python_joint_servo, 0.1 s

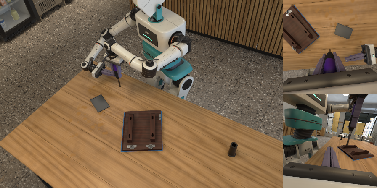R joints 46 39 -66 59 146 -100 68, 381 -128 136, -50 86 -7, 87 50 0, 2. L joints 94 13 -81 93 -85 100 -78, 423 1 256, 0 0 -100, 37 -93 0, 31. Torso joints 373. Base. Camera 974 1223 1479, -34 -59 -74, -80 59 -10
right.servo_j([0.810, 0.674, -1.143, 1.035, 2.539, -1.738, 1.194])
right.gripper.move(0.002)
left.servo_j([1.639, 0.222, -1.409, 1.616, -1.491, 1.745, -1.357])
left.gripper.move(0.031)
torso.move(0.373)
base.move(0.000, 0.000, 0.000)

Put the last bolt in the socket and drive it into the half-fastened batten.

right.servo_j([0.809, 0.674, -1.143, 1.036, 2.540, -1.738, 1.193])
right.gripper.move(0.001)
left.servo_j([1.668, 0.089, -1.397, 1.551, -1.472, 1.750, -1.285])
left.gripper.move(0.024)
